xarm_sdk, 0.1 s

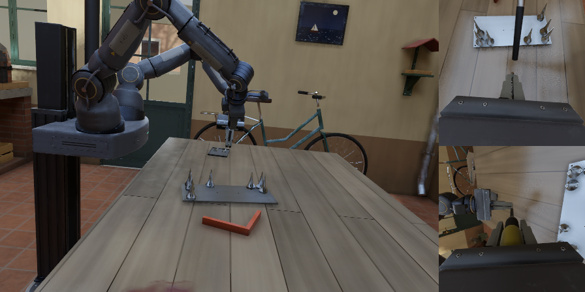R 517 -105 239, -2 70 -71, 16 -70 -69, 35. L 514 20 125, 0 -61 -79, -100 -1 1, 2. Base. Camera 482 -1251 415, 0 97 -23, 100 2 9
right.set_servo_cartesian([516.8, -104.6, 238.7, -135.7, -5.9, 7.4])
right.set_gripper_position(267)
left.set_servo_cartesian([514.4, 20.3, 125.4, 179.5, -37.7, -89.3])
left.set_gripper_position(13)
base.move(0.0, 0.0, 0.0)

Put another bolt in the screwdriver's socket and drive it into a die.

right.set_servo_cartesian([518.9, -93.4, 226.8, -135.6, -5.9, 7.4])
right.set_gripper_position(3)
left.set_servo_cartesian([514.5, 20.3, 125.3, 179.5, -37.8, -89.2])
left.set_gripper_position(2)
